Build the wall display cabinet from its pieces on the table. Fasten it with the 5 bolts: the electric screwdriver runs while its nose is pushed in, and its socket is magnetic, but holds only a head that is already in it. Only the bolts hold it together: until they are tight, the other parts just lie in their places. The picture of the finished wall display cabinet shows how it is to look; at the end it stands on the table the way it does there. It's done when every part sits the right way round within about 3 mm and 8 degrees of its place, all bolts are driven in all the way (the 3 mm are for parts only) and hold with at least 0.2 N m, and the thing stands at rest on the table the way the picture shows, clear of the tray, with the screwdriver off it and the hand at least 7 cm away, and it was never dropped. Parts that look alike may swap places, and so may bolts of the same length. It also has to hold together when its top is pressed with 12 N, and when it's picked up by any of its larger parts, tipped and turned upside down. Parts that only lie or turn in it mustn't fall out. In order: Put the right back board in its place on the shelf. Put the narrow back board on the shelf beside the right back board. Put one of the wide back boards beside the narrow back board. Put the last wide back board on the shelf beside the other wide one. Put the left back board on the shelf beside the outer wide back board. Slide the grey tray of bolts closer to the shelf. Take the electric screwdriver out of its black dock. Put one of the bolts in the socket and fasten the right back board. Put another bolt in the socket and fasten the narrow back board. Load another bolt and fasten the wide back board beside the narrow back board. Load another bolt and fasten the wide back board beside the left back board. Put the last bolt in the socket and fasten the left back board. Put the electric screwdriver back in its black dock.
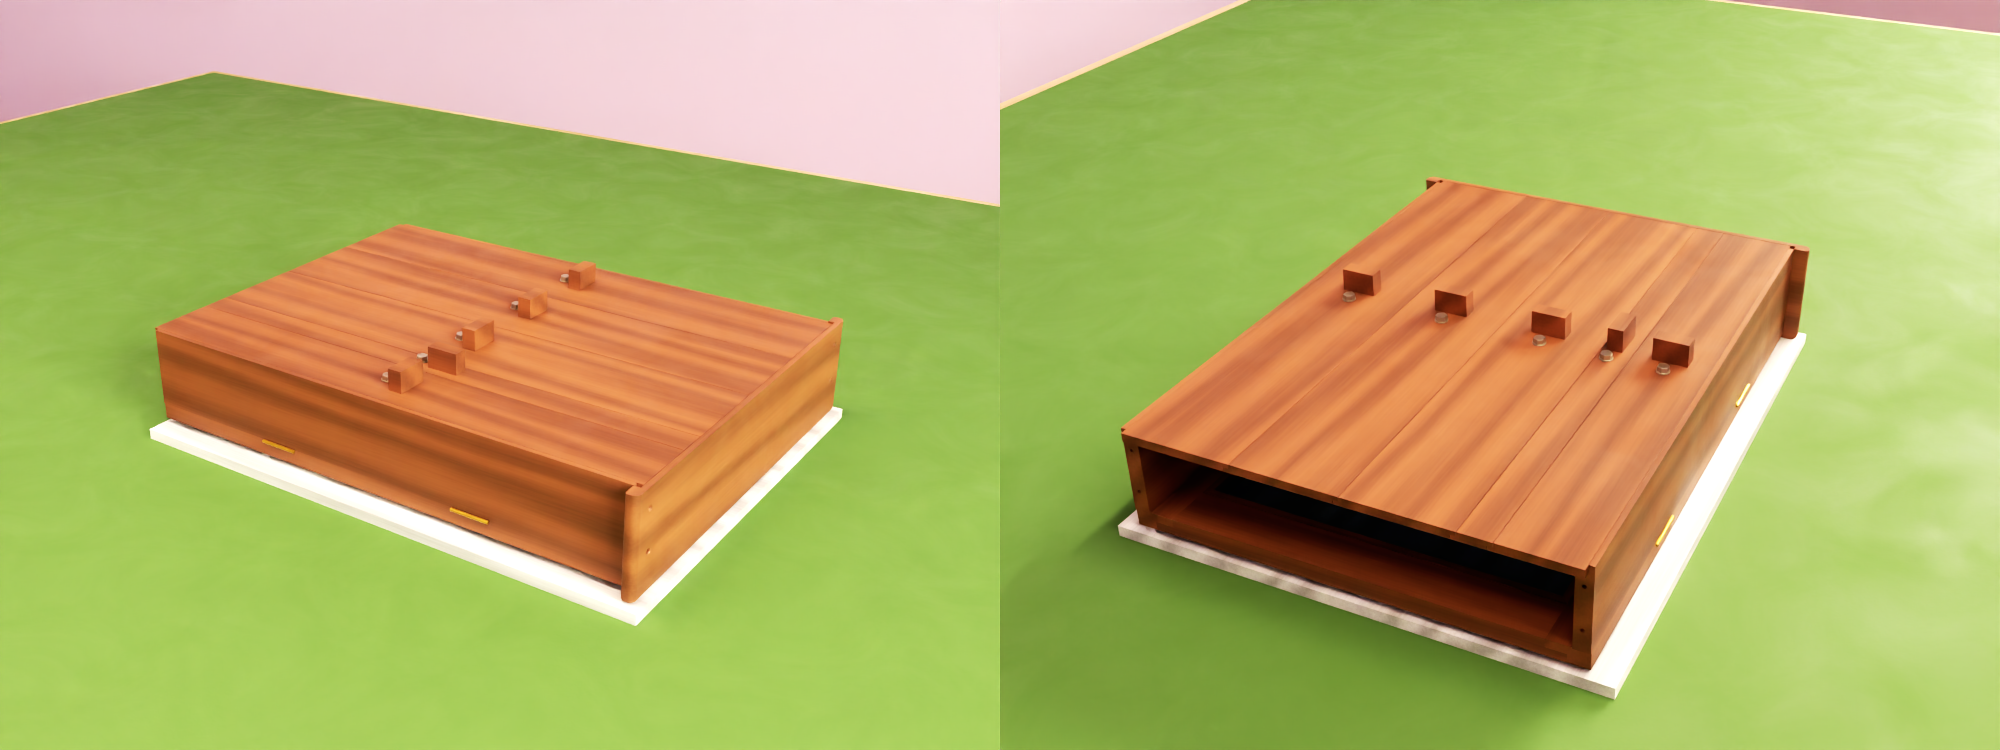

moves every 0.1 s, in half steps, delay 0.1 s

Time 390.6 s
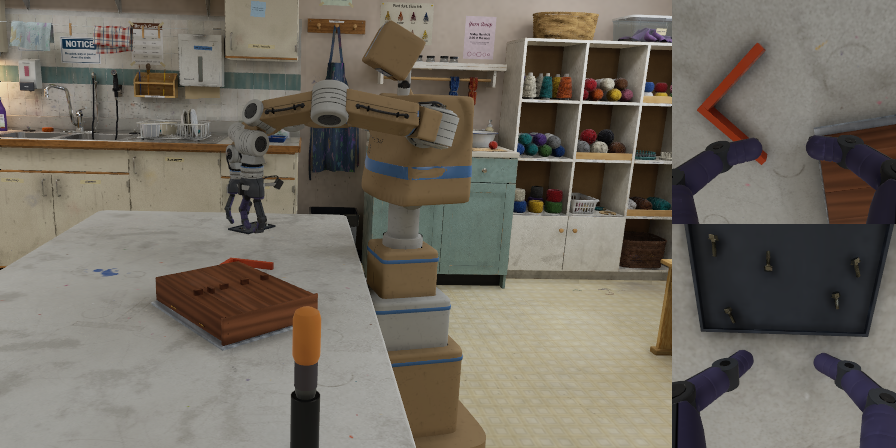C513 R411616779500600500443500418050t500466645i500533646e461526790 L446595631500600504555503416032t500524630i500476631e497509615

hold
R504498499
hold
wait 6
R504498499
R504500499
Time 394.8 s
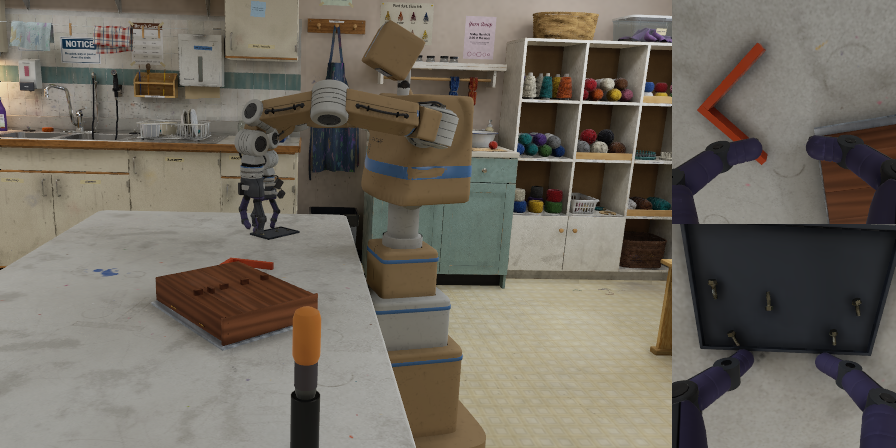C513 R437618762498600501434500425051t500467646i500534647e464527800 L446595631500600504555503416032t500524630i500476631e497509615

R552498458497504496500e493502481
R552498458497504496500i500499499
R550498460497506496500
R549500462497506496500
R545500463498504498500t500499501
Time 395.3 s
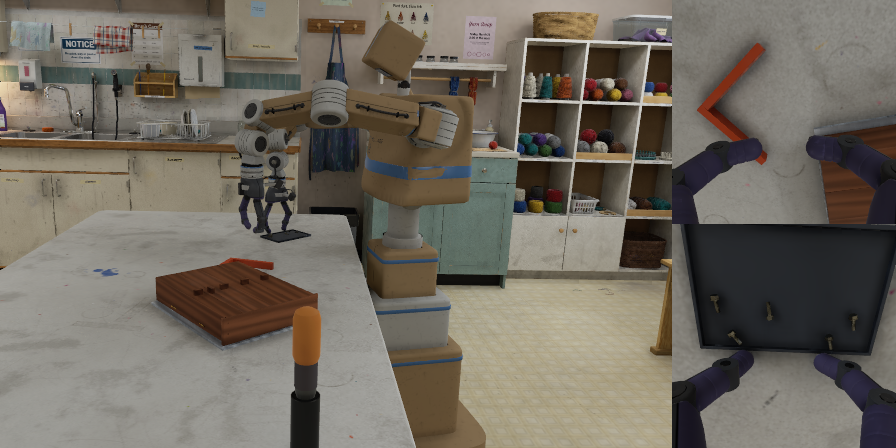C513 R449618752499600502429500430049t500467645i500533646e463528796 L446595631500600504555503416032t500524630i500476631e497509615

R541500463498502498500e491496471
R534498469497502496500
R525498478e495494481
R516500487i500501501
hold
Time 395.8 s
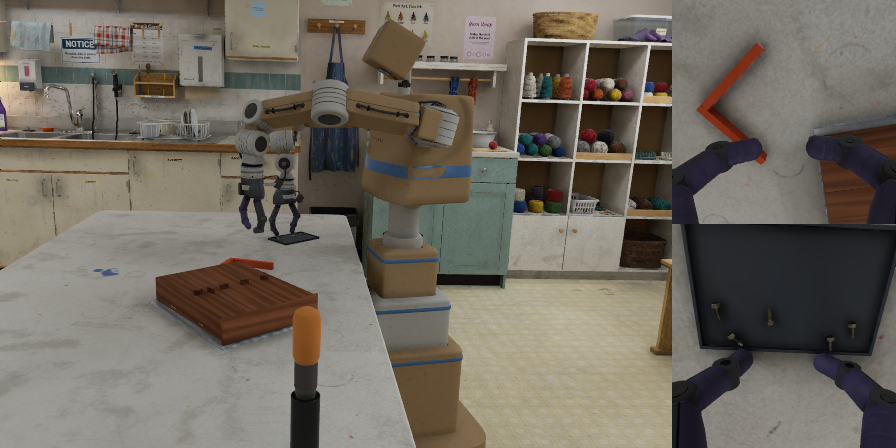C513 R456619746499600501427500431050t500466646i500532646e461527791 L446595631500600504555503416032t500524630i500476631e497509615

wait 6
Rt500500499
hold
hold
R507498493
R505492495
R501478496
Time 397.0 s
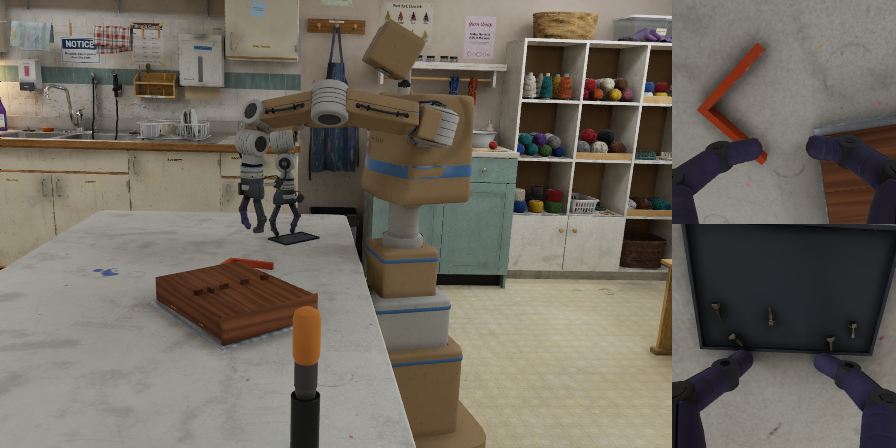C513 R456619746500600501427500431050t500466645i500533647e461527791 L446595631500600504555503416032t500524630i500476631e497509615

R499458496500500500500i500501500e498468498
R505438495t500500501e499444494
R513424490i500500499e502432490
R514414484i500499500e505422483
R518418483e507428483
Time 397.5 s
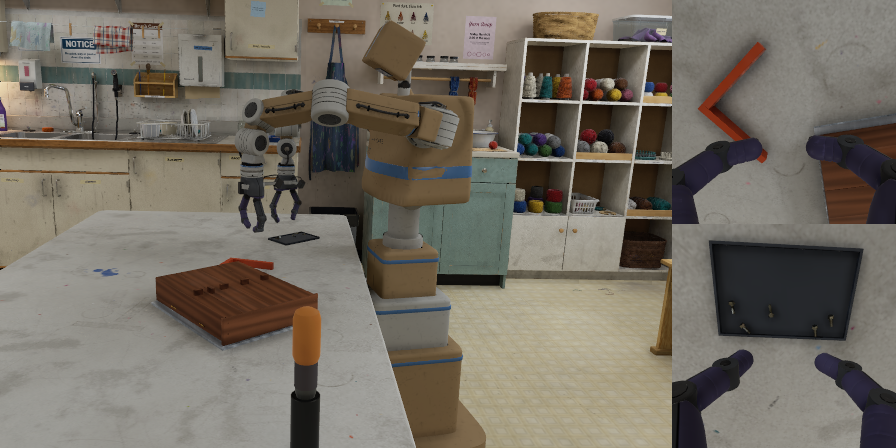C513 R457606745499600500427499431051t500466646i500534647e462516791 L445594631500600504555503416032t500524630i500476631e497509615

R515414477e513422480
R513432482
R509464491
hold
R502498500
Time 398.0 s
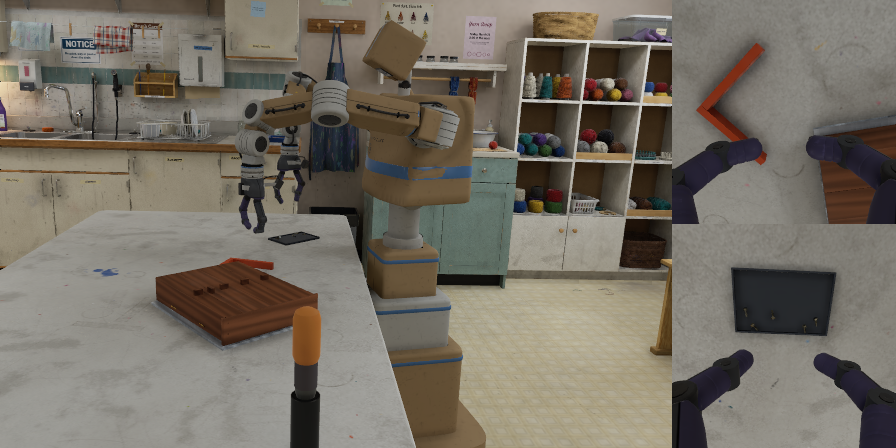C513 R460589741499600501427500431050t500466646i500533647e464500788 L446595631500600504555503416032t500524630i500476631e497510616

hold
hold
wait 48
R500510498t500505500i500495500
R493534495
R489556494t500513500i500487500
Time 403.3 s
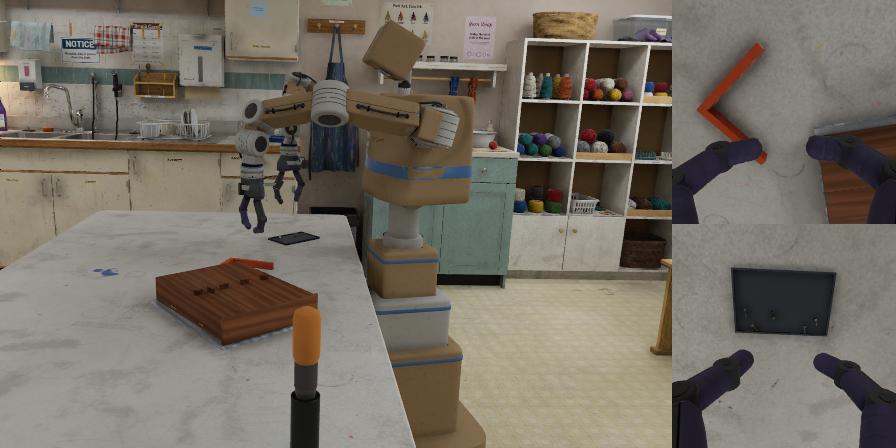C513 R459590740500600501427500431048t500467646i500532647e464501787 L446595631500600504555503416032t500524630i500476631e497510615

R487566494t500513500i500487500
R485568494t500506500i500494500e487544480
R485564494t500506500i500494500
R487552496t500506500i500494500
R494528499
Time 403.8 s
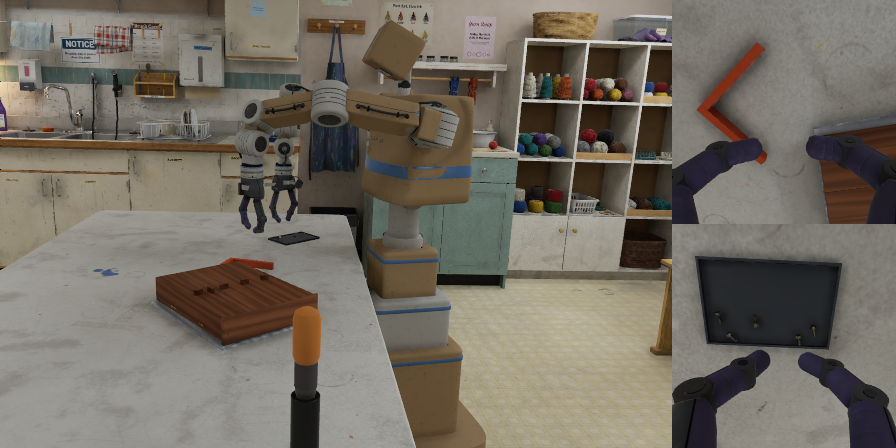C513 R456606739500600501427501431023t500480646i500520647e460512783 L446595631500600504555503416032t500524630i500476631e497509615

Rt500506500i500494500
Rt500506500i500494500
Rt500506500i500494500
Rt500506499i500494499
Ri500494499
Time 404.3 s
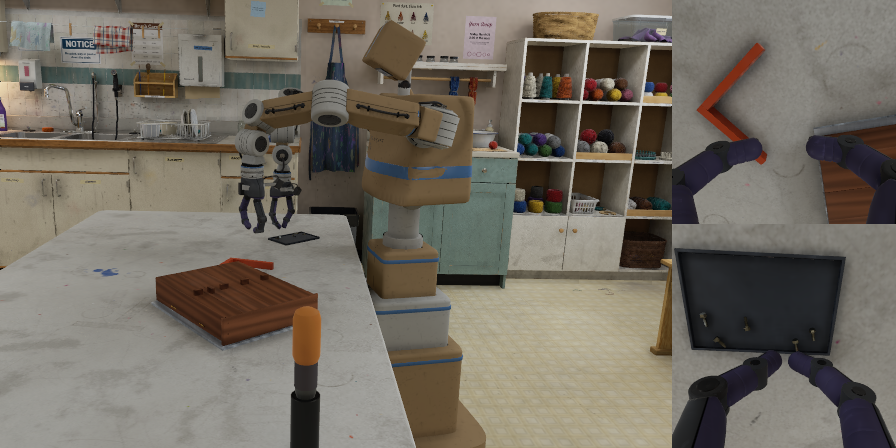C513 R454611739500600501427500431005t500490647i500511647e460515782 L446595631500600504555503416032t500524630i500476631e497509615

Rt500507497i500489495
Rt500515492i500477488
Rt500524485i500466476
Rt500527482i500462471
hold
Ri500462472
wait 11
R502498500
R501506496
R499516494
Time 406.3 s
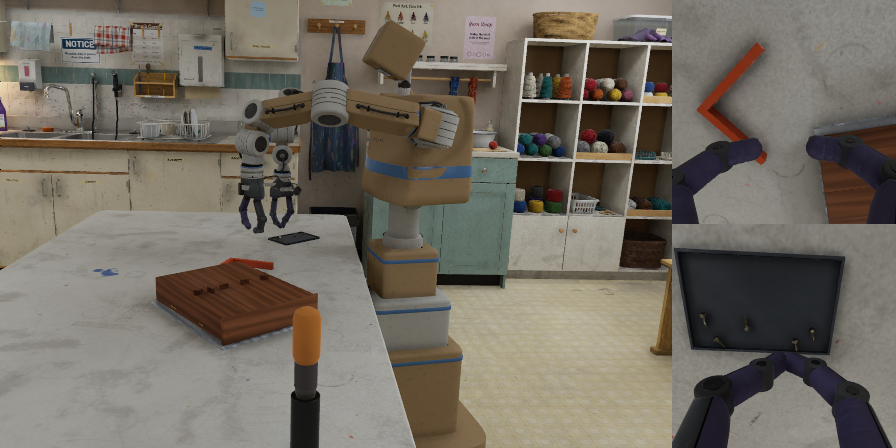C513 R454611739500600501427500431000t500496645i500505646e460515782 L446595631500600504555503416032t500524630i500476631e497510615

R499520494
R501518494
R501510494
R502502498
hold
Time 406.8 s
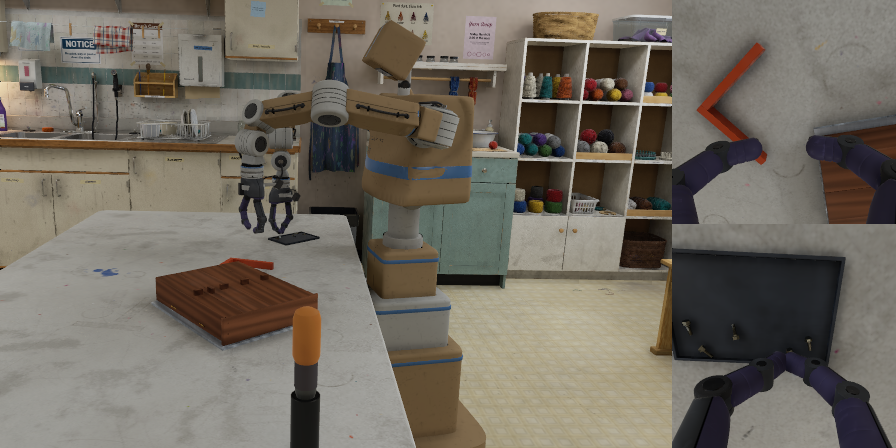C513 R453616737500600501427500431000t500496645i500505646e459518780 L446595631500600504555503416032t500524630i500476631e497510615

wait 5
R502500500
R502502500
R502502500
R502502500
R504502499
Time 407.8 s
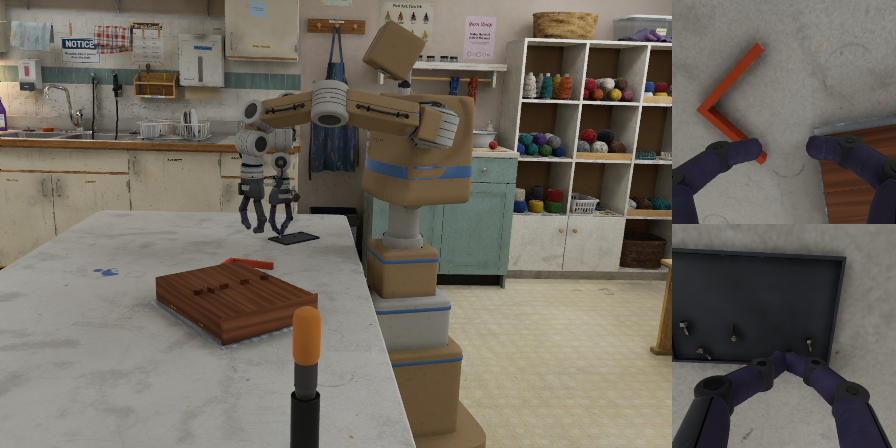C513 R453617737500600501427500431000t500496645i500505646e459519780 L446595631500600504555503416032t500524630i500476631e497510615

R504502499
R504502499
R502504502
hold
hold
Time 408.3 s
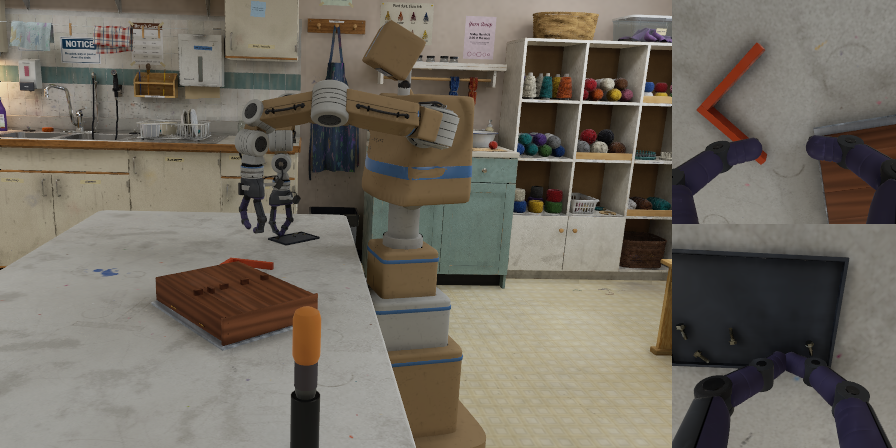C513 R454618737500600501427500431000t500496645i500505646e459520779 L446595631500600504555503416032t500524630i500476631e497509615

hold
hold
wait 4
R504498499
R508498497
R511498494
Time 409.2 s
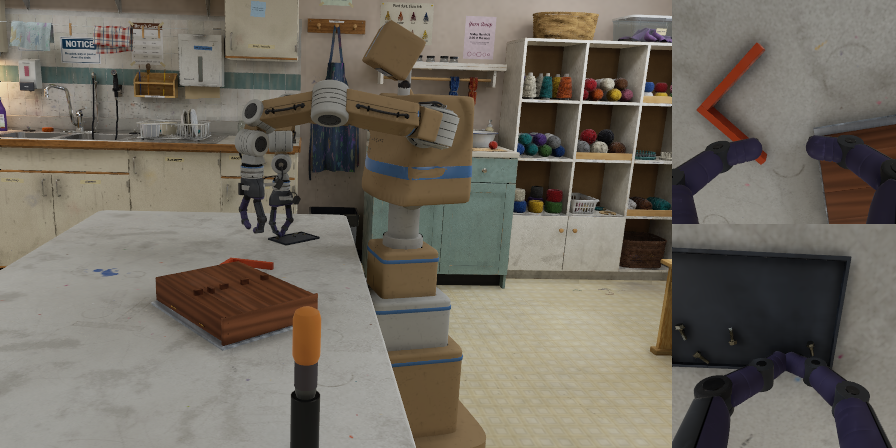C513 R454618737500600501427500431000t500496645i500505646e459520779 L446595631500600504555503416032t500524630i500476631e497509615

R511498494
R512498496
R512498496
R512498496
R512500496
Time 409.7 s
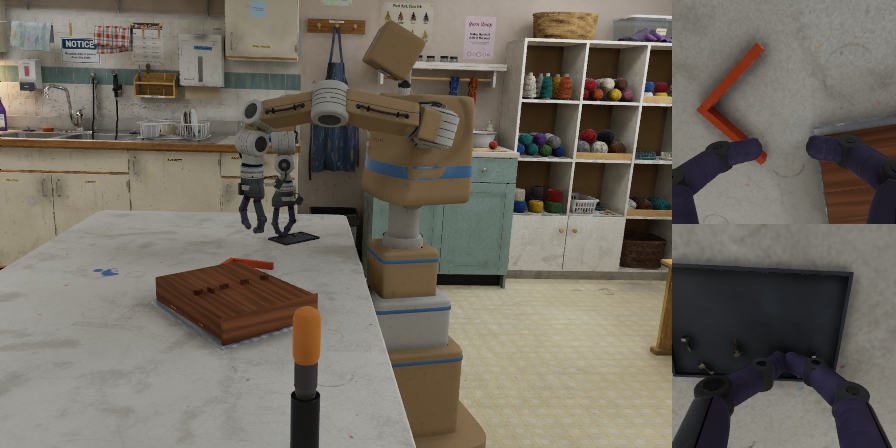C513 R456619736500600501427500431000t500496645i500505646e459521778 L446595631500600504555503416032t500524630i500476631e497509615

R512500496
R511498494
R511498494
R512498496
R510498498
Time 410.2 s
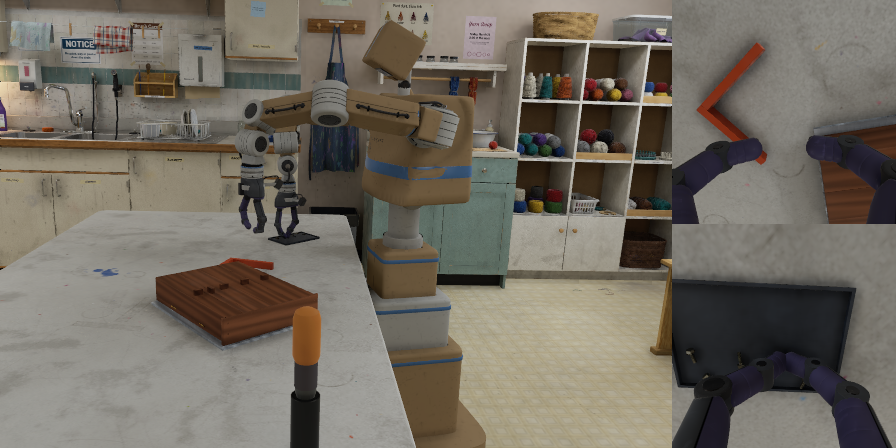C513 R459619734500600501427500431000t500496645i500505646e459521777 L446595631500600504555503416032t500524630i500476631e497509615

R506498499
hold
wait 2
Re504558524
hold
hold
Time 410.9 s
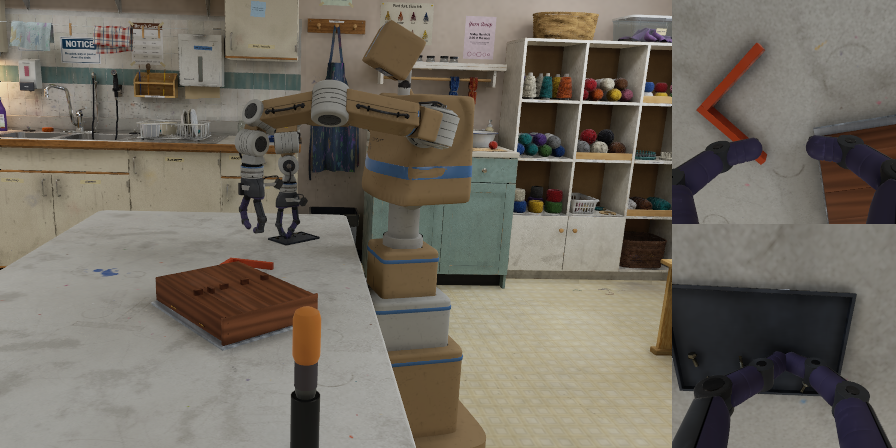C513 R459619734499600501428500431000t500496645i500505646e459526779 L446595631500600504555503416032t500524630i500476631e497509615

R502496500
R502488498
R502480500e498480498
R504476501
R507476505e500474502
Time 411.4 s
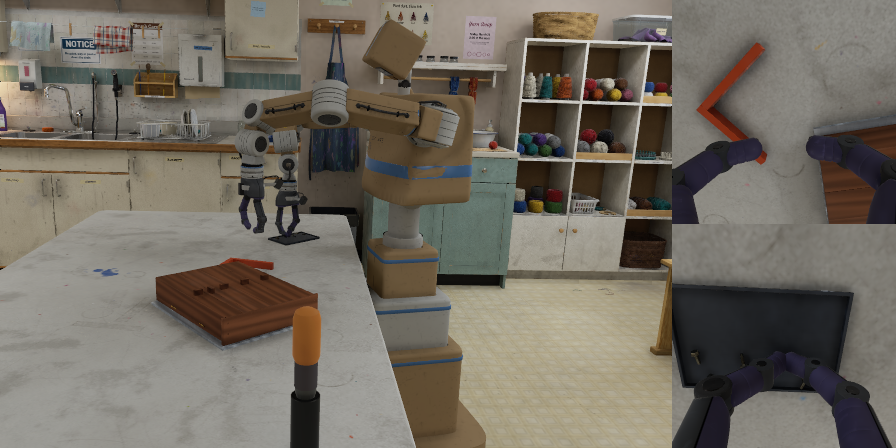C513 R459617734500600500427500431000t500496645i500505646e459527780 L446595631500600504555503416032t500524630i500476631e497510615

R514478514
R526482526
R536486535
R536484537498500500500
R538486539e507482533
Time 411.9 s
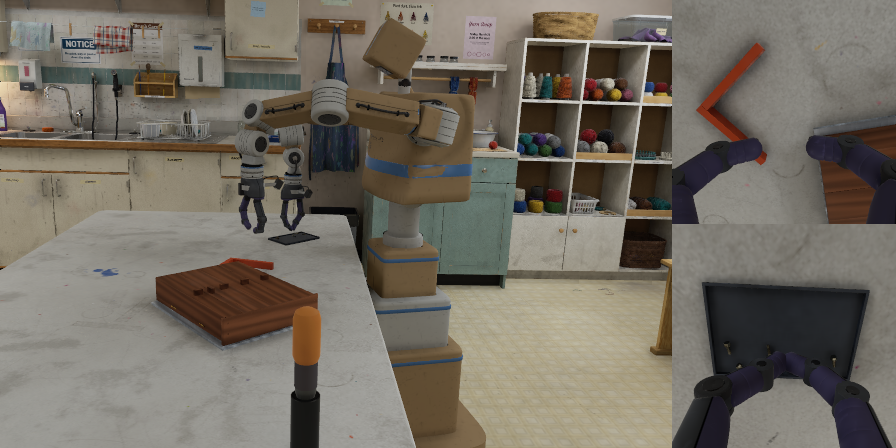C513 R463613738499600500427500431000t500496645i500505646e460522784 L446595631500600504555503416032t500524630i500476631e497509616

R539486541e506472527 Le499508506
R526490526
R514496512
hold
hold
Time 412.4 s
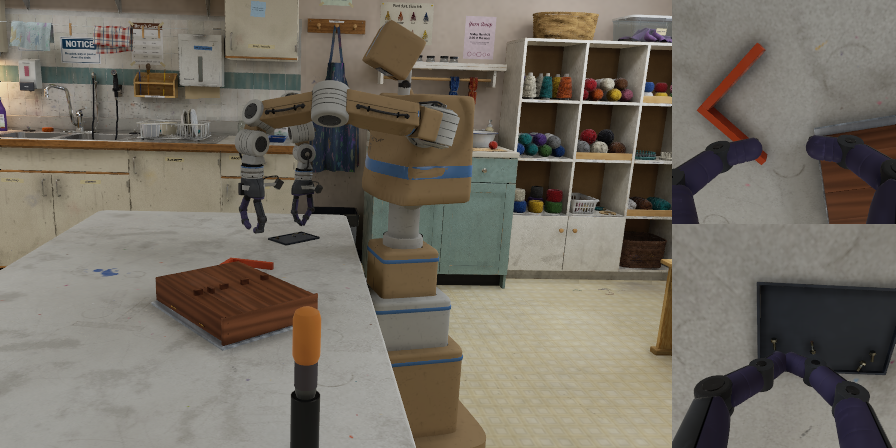C513 R471610747499600499427499431000t500496645i500505646e461518791 L446595631500600504555503416032t500524630i500476631e497510615

hold
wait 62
R504504501
R505512505
R507518505
R509520505
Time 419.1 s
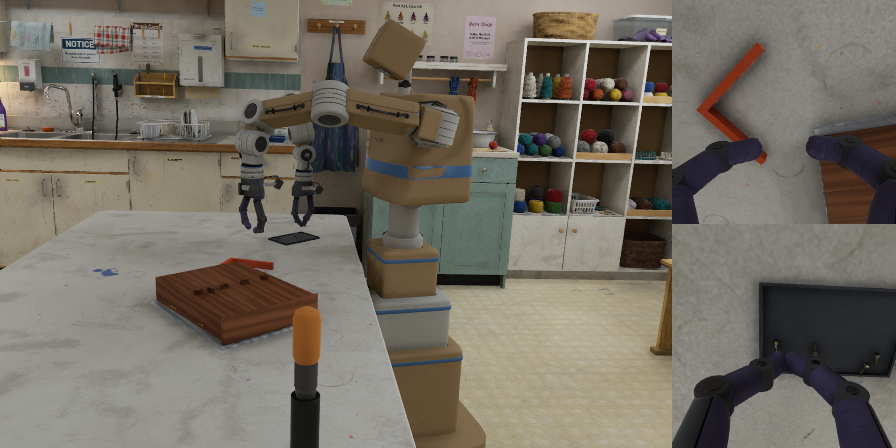C513 R471612747500600500428500431000t500496645i500505646e461520791 L446595631500600504555503416032t500524630i500476631e497510616

R509518505
R507518505
R507512503
hold
hold
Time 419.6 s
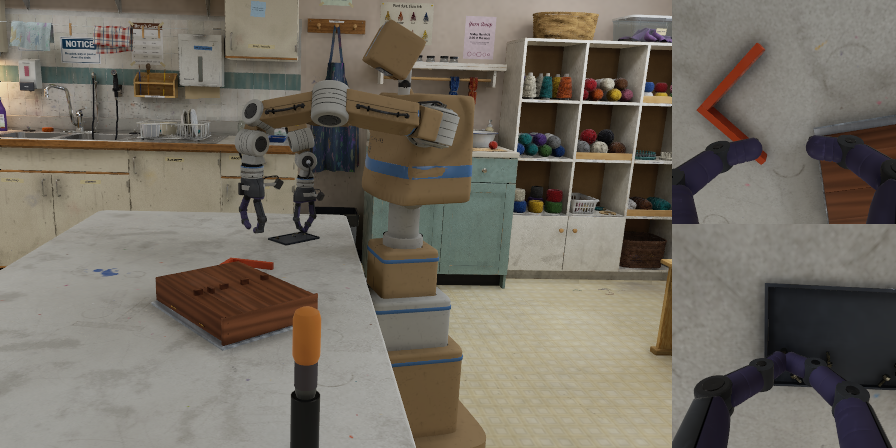C513 R473617749500600500428500431000t500496645i500505646e461524791 L446595631500600504555503416032t500524630i500476631e497510615

R502498500
R502498500502500500500
hold
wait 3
R502498500
R502500500
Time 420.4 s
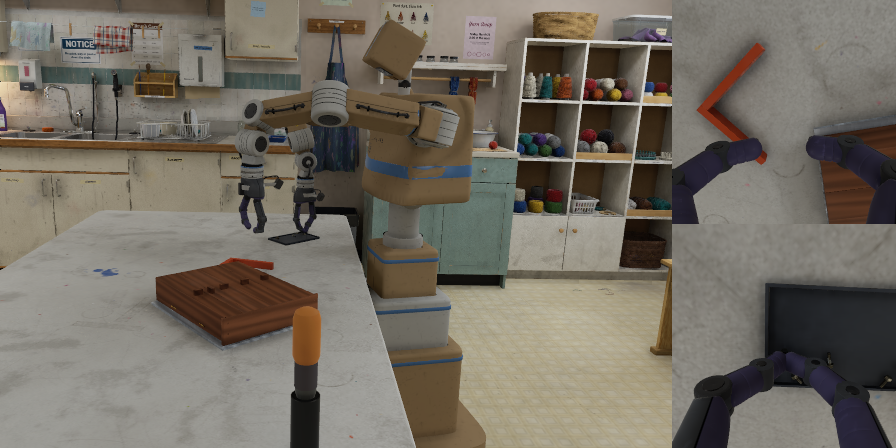C513 R473617749500600501428500431000t500496645i500505646e461524791 L446595631500600504555503416032t500524630i500476631e497510616

R502504500
R502506500
R502504500
R502496500t500525484i500463473
Rt500522487i500468478
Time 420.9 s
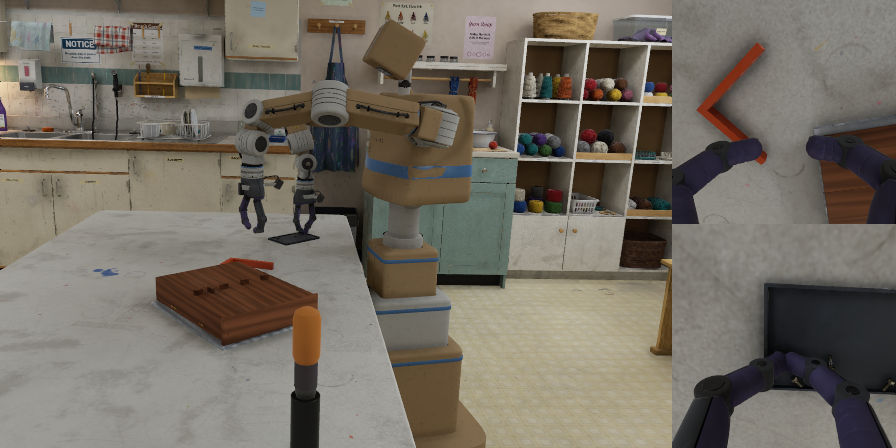C513 R473619749500600500428500431000t500496645i500506646e461525791 L446595631500600504555503416032t500524630i500476631e497510616

R502496500t500521487i500468479
Rt500522487i500467478
Rt500523486i500466477
Ri500466476
Rt500524485i500465475
Rt500525484i500464474
Ri500463473
Rt500526483i500462472
R504498497
R505498493
R505498491
R505498491
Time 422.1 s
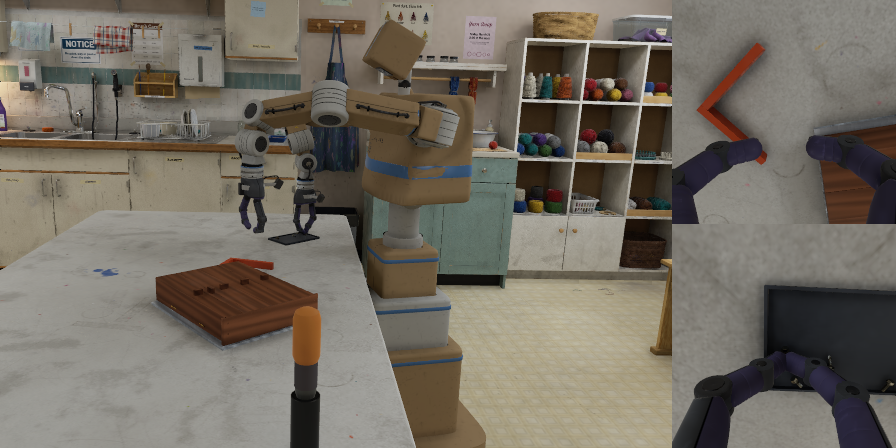C513 R473618748500600501428500431000t500496645i500506646e461525790 L446595631500600504555503416032t500524630i500476631e497510616

R504498489
R504498489
R507500491
R507500491
R506498489
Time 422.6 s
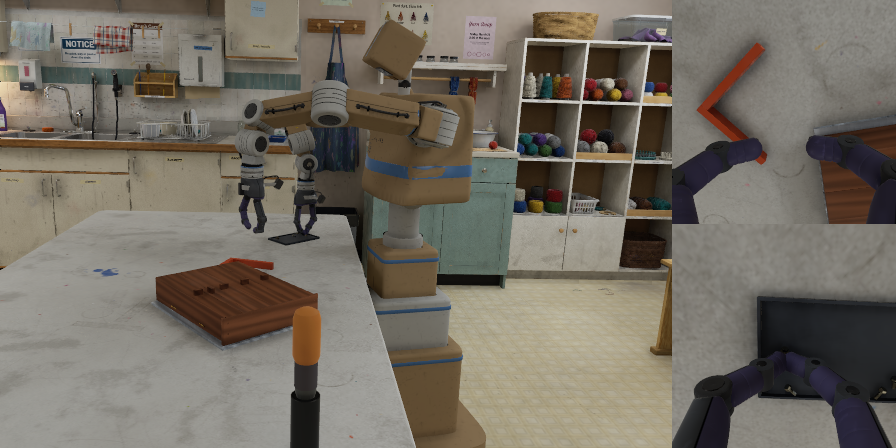C513 R474619746500600501427500431000t500496645i500506646e460526787 L446595631500600504555503416032t500524630i500476631e497510616

R506498489
R507500491
R505500491
R505498491t500524484i500464473
R505498491
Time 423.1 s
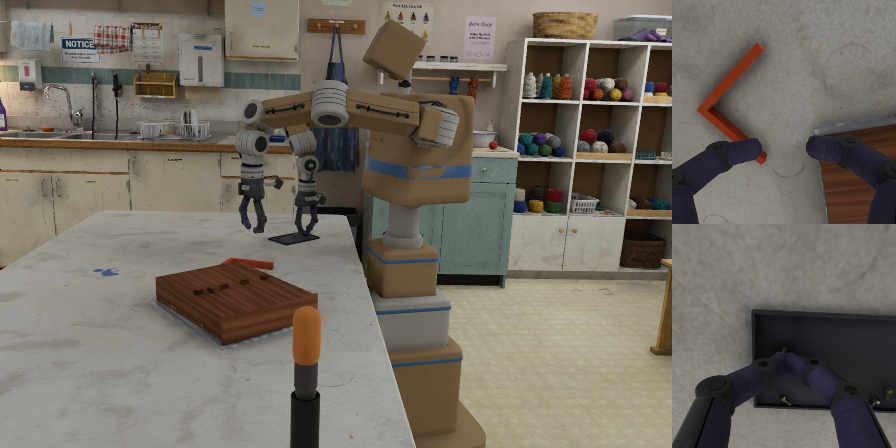C513 R475619743500600501428500431000t500498644i500504645e460526784 L446595631500600504555503416032t500524630i500476631e497510616

R505498491
hold
hold
hold
hold
Re510560525
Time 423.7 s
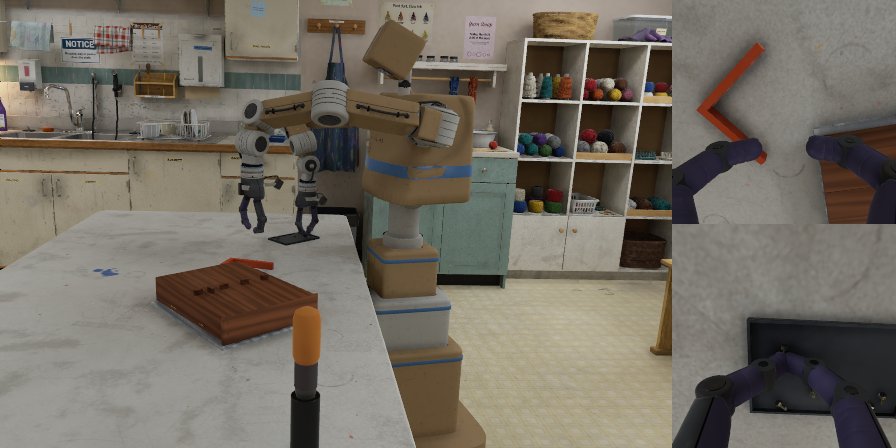C513 R475619741500600501428500431000t500498644i500504645e460526782 L446595631500600504555503416032t500524630i500476631e497510616

hold
hold
hold
hold
R502490502
